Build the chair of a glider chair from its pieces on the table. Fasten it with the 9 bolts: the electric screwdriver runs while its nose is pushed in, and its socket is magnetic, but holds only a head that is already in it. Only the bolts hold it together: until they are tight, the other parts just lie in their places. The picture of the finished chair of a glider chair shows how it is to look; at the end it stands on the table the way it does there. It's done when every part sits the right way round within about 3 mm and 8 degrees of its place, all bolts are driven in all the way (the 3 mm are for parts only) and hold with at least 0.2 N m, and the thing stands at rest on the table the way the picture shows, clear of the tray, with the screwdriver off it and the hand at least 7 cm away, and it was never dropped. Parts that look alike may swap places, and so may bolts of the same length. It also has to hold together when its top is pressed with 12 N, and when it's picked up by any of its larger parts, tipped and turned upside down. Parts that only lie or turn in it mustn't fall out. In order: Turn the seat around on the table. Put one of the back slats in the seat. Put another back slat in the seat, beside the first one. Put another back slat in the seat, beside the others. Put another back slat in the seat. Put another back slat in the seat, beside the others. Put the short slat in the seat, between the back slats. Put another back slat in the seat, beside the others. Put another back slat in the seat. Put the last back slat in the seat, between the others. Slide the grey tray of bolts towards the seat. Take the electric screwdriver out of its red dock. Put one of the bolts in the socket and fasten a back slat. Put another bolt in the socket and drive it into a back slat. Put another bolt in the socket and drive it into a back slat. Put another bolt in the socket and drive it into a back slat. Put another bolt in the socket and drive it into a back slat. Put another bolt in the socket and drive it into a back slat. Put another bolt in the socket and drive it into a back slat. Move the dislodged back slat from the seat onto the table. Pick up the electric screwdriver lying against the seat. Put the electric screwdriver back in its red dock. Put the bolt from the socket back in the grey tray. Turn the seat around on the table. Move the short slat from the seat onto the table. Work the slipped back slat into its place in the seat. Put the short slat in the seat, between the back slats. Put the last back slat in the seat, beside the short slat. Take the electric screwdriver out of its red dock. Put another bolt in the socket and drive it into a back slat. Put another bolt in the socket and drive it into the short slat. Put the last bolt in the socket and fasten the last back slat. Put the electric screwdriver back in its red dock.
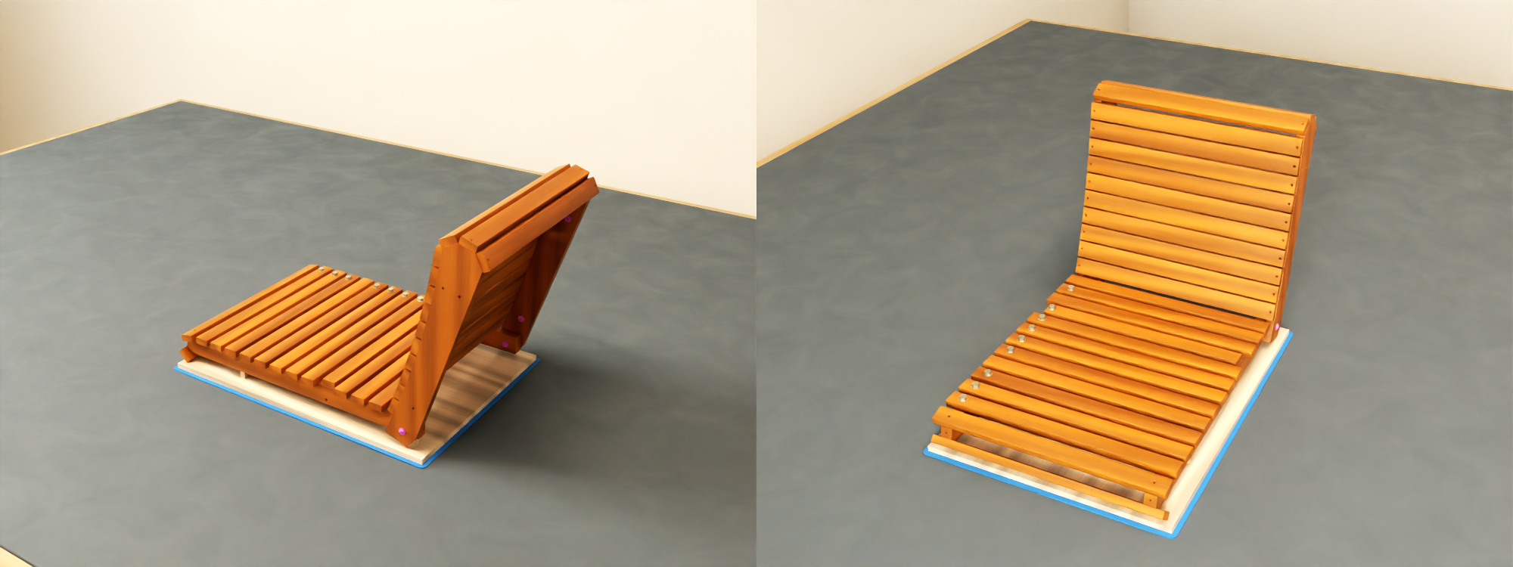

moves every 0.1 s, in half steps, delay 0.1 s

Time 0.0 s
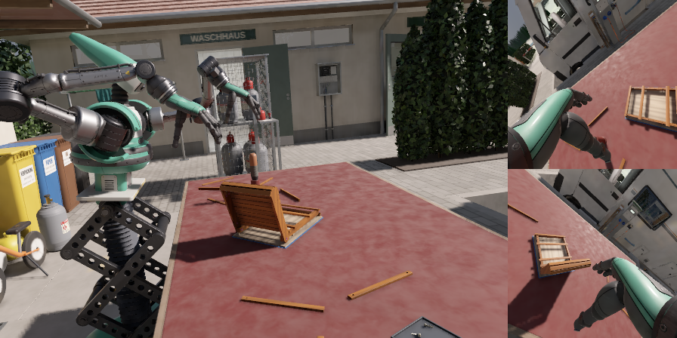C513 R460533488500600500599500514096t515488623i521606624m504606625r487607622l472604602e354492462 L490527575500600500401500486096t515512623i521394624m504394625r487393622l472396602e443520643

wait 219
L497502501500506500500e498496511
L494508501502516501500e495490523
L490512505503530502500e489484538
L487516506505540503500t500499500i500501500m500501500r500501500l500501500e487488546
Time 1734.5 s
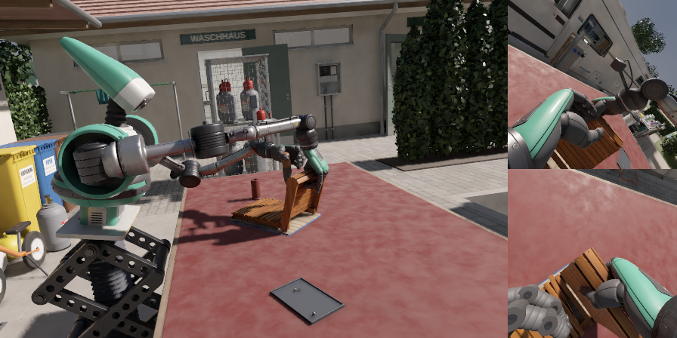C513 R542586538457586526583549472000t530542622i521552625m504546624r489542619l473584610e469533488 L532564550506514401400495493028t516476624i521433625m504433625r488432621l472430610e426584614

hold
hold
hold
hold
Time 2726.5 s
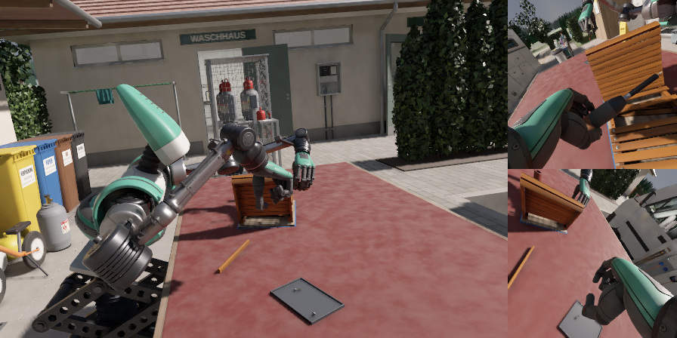C513 R507573451500600500568500574013t517527606i517566607m506544574r490541566l479539559e432572398 L535595567474595482489516598023t514474624i521435624m502438625r487437622l472436609e468571600

hold
hold
hold
hold
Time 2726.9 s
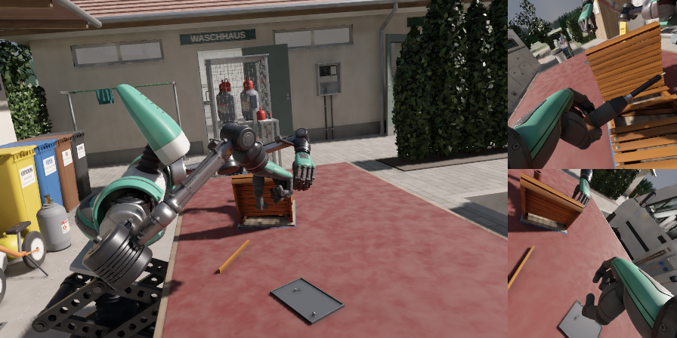C513 R507573451500600500568500574013t517527606i517566607m506544574r490541566l479539559e432572398 L535595567474595482489516598023t514474624i521435624m506438625r488436622l472436610e468571600

hold
R500500500501502503500 L498490499
R504506501505506508500 L499476497
R511512505508512513500 L499456490502496497500
R517518507512518518500 L499436480503492492500r500505498
R521520509515524524500 L498422467503486488500l501502499e485478533
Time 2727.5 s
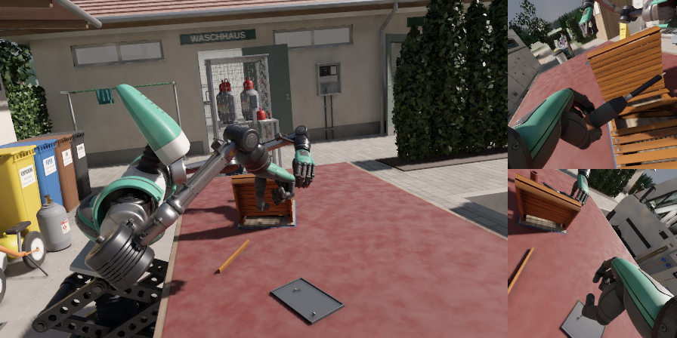C513 R508574451496600503571501571013t517527606i517566607m506544574r490541566l479539559e433572398 L535591566475595482489516598023t514474624i521435624m506438625r488436622l472436610e468569599

R523526508518528531500 L497410453505480482500t499470489
R528532509521532533500t500504500i500496500e522502507 L496410437508474477500r501504499
R529534510522534536500t500505500 L494412425510470471500l500501500
R529534510524536537500i501496500 L495422413512466467500
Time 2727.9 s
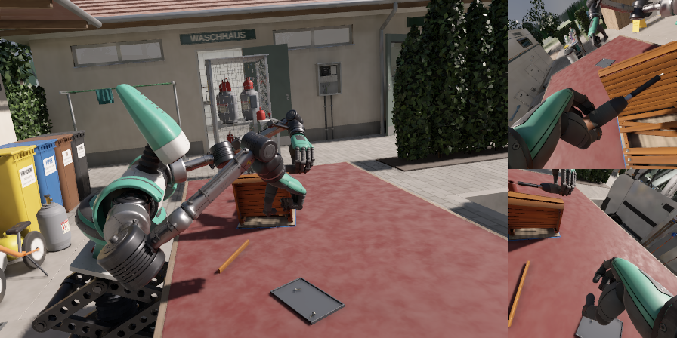C513 R512580453478596518582508557012t517528606i517566608m506544574r490541566l479539559e438574400 L535575557489598484478513597023t515474624i521435624m506438625r488437621l473437609e465565606

R528538511524536537500 L496434404512464463500
R531538511524536537500t500501499i500496499 L499448396514460461500
R531536511524534537500t501508496i502491495m500500497r500500497l500501498 L499462389515456459500t500470489
R529534510524534537500t502514493i503485492l501500497 L498478386514456457500e499454473
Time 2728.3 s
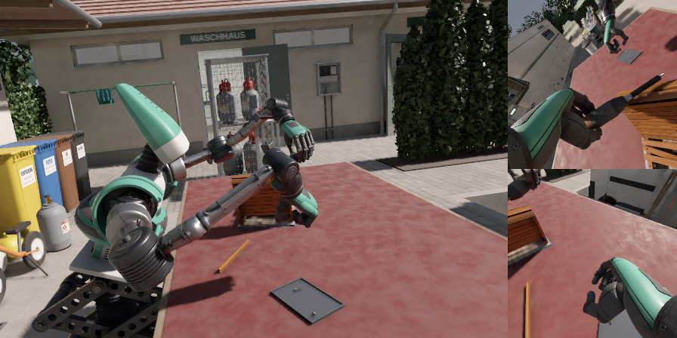C513 R518587456461583540589523538005t518532606i518561607m506544574r490541566l479539559e442575402 L536562539516599494458512590023t515474624i521435624m506438625r488437621l473437609e462559608

R525536509522534536500t500499501i500503501m500500501r500500501l500500501 L498498382515456455500m499517492
R525534509520534535500l500500502 L498518386514458457500
R523532508520530532500i497509505l500500502 L499536396512462460500
R519530508517528528500 L499548413511468464500
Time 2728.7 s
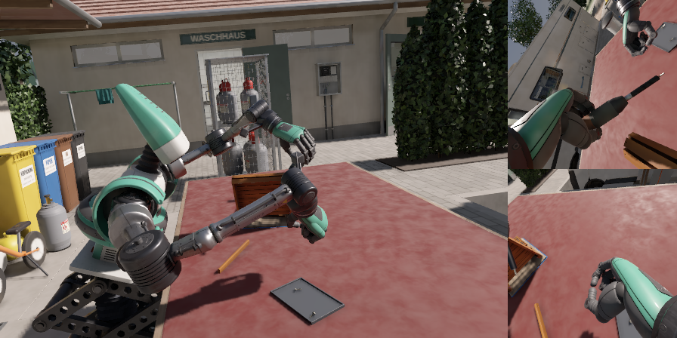C513 R523593459455564562588541522000t518536605i520558606m506544574r491540565l479539559e445578403 L537561517543589513437519575022t515474624i521435624m504438625r488437621l473437609e463550599

R514528512515524524500 L501556433510474473500e512492431
R509524515513520520500 L500556450506480480500l499501500
R501522520511516517500 L500552467504486486500
R495522523507510512500 L499548480504492491500
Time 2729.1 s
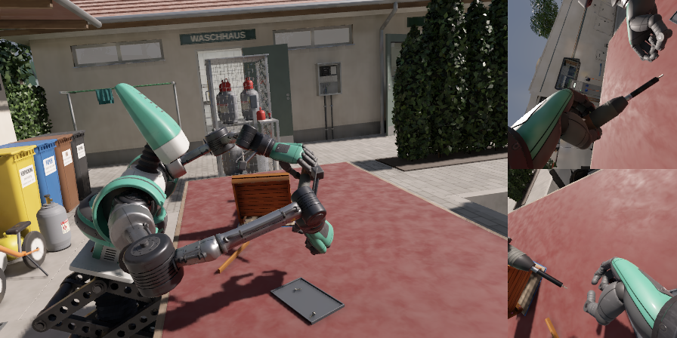C513 R527598462456548576583555513005t518533606i518561608m506544574r490541566l479539560e446580404 L537571503555578528429528564022t515474624i521435624m504439625r488438621l472437609e465548586

R493516522 L499538490502494494500
R491508518 L498524496r500503499l501500500
L497510498
L498500499
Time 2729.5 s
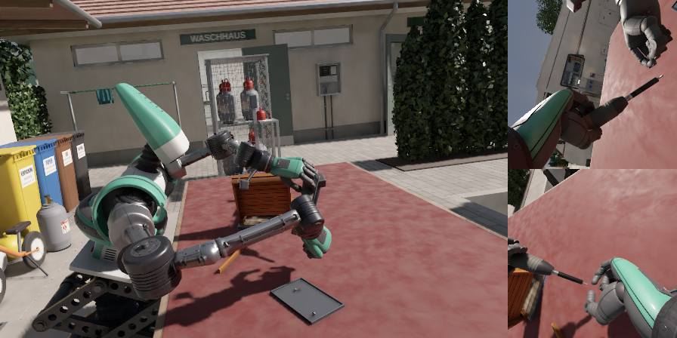C513 R526602466457543579580559511005t518533606i518561608m506544574r490541566l479539560e445581403 L537580500558575532427530561022t515474624i521435624m504439625r488438621l472437609e467552582

Ll500501500
hold
hold
R499498502
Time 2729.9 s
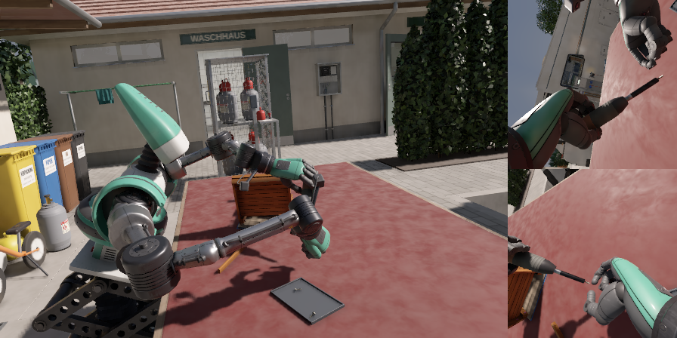C513 R525602467457543579580558511005t518533606i518561608m506544574r490541566l479539560e445581403 L537580500558575531427530561022t515474624i521435624m504439625r488438621l472437609e467552582

hold
hold
hold
hold
Li500510497
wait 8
Lt500471490
hold
hold
hold
hold
Lm501516493
hold
hold
hold
hold
hold
hold
hold
Lt501470490
hold
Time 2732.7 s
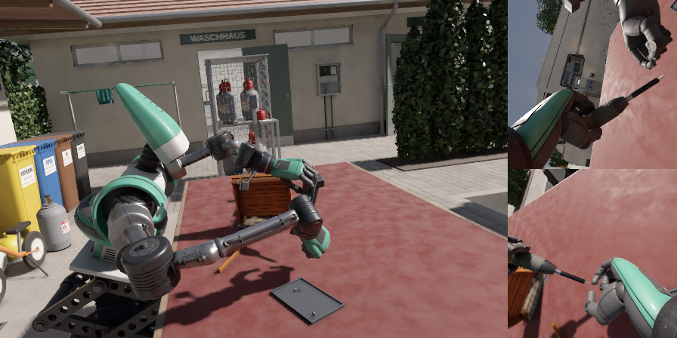C513 R525602467457543579580558511005t518533606i518561608m506544574r490541566l479539560e445581403 L538580500558575531427530561022t515474624i521435624m505439625r488438621l472437609e467552582

hold
Li499511496
Lt500471489
hold
hold
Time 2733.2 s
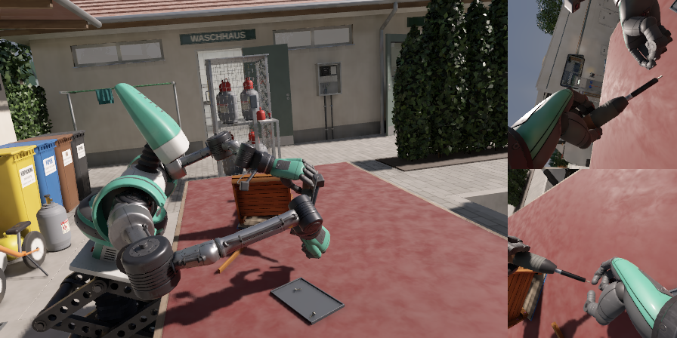C513 R525602467457543579580558511005t518533606i518561608m506544574r490541566l479539560e445581403 L538580500558575531427530561022t516474624i521435624m505439625r488438621l472438609e467552582

Ll501500500
hold
hold
Ll500501500
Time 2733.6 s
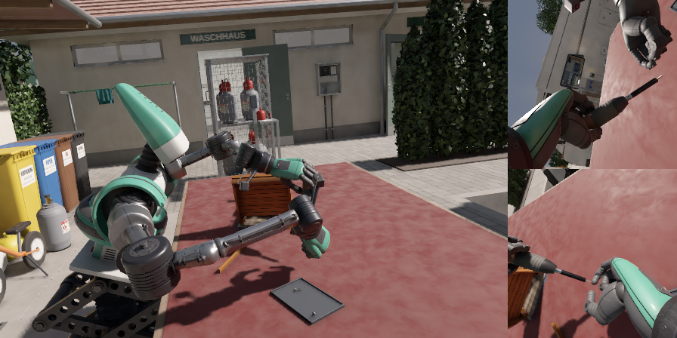C513 R525602467457543579580558511005t518533606i518561608m506544574r490541566l479539560e445581403 L538580500558575531427530561022t516473624i521435624m505439625r488438621l473437609e467552582

Lt499471490
hold
Lr500502500
hold
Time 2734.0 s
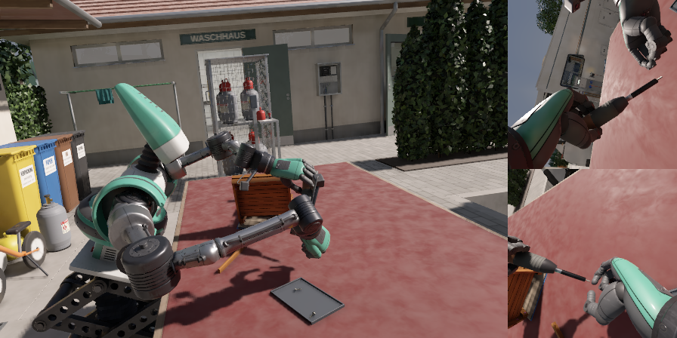C513 R525602467457543579580558511005t518533606i518561608m506544574r490541566l479539560e445581403 L538580500558575531427530561022t515473624i521435624m505439625r488438621l473438609e467552582

hold
Lr500503499
hold
hold
Lm500515493
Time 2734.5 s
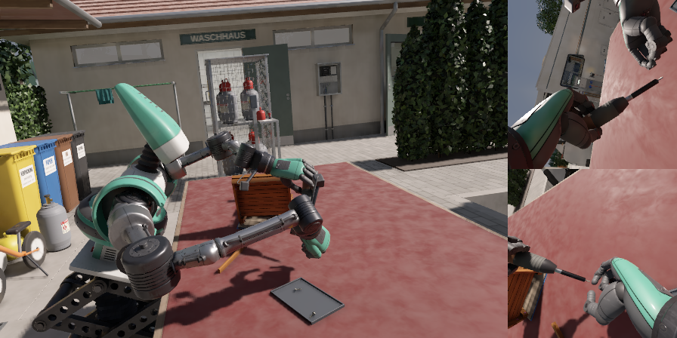C513 R525602467457543579580558511005t518533606i518561608m506544574r490541566l479539560e445581403 L538580500558575531427530561022t515474624i521435624m505439625r488439621l473438609e467552582

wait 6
Ll499500500
hold
hold
Ll501500500
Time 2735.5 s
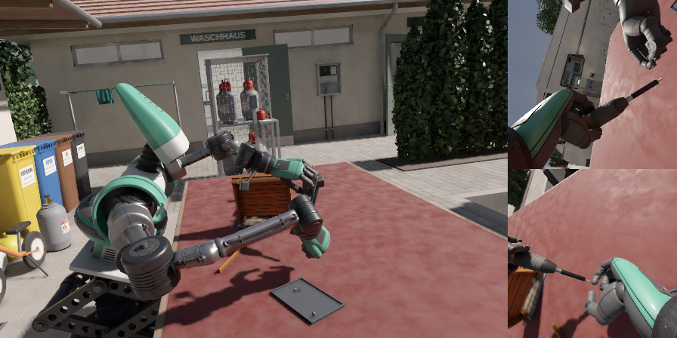C513 R525602467457543579580558511005t518533606i518561608m506544574r490541566l479539560e445581403 L538580500558575531427530561022t515474624i521435624m504439625r488439621l472437609e467552582

hold
hold
hold
hold
hold
Ll500501500
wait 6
Ll499500500
Lt501471489
hold
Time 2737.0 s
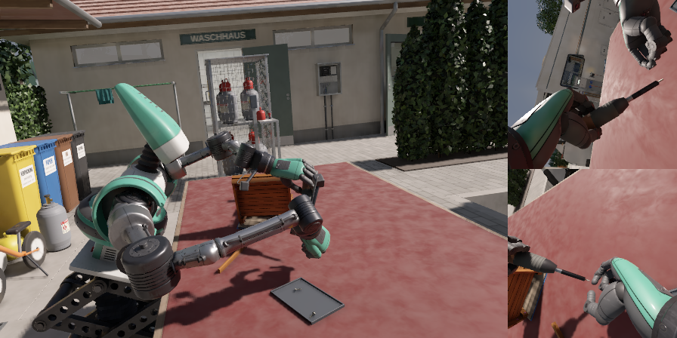C513 R525602467457543579580558511005t518533606i518561608m506544574r490541566l479539560e445581403 L538580500558575531427530561022t515473624i521435624m504439625r488439621l472437610e467552582

Ll501500500
Lt500471490
Lt500472490i500512496
hold
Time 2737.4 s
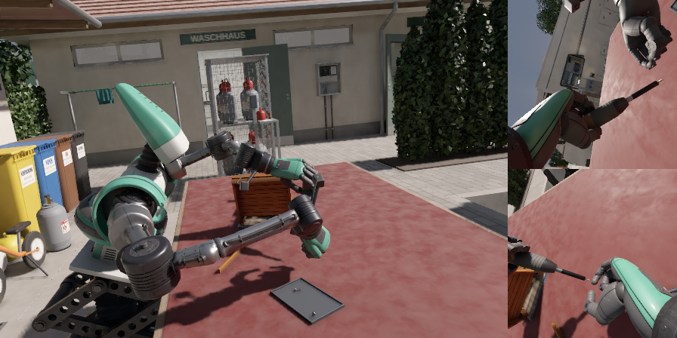C513 R525602467457543579580558511005t518533606i518561608m506544574r490541566l479539560e445581403 L538580500558575531427530561021t515473624i521435624m504439625r488439621l472437610e467552582

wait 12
Lt501472490
hold
Lr500502500
Lm500514494
hold
Lr500503499
hold
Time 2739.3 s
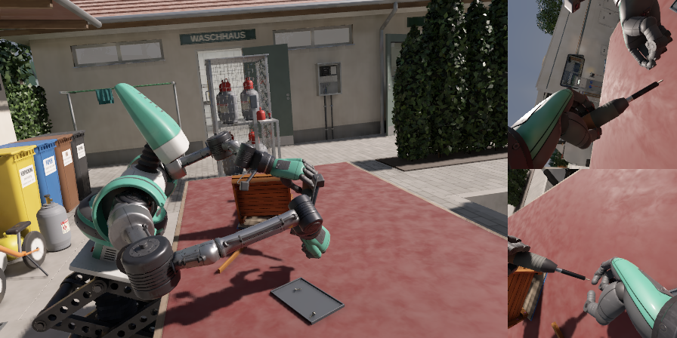C513 R525602467457543579580558511005t518533606i518561608m506544574r490541566l479539560e445581403 L538580500558575531427530561021t515473624i521435624m503439625r488439622l472437610e467552582

Lr500502500
hold
hold
Lr500499500
Lr500498500
